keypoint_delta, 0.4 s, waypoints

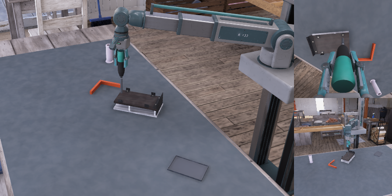R -105 840 1630, -2 100 -2, -94 -1 33, 34. Base. Camera 1097, 1 54 84, 100 -2 0

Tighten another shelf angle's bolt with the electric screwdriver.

R500505497467500511531500488 B500500500
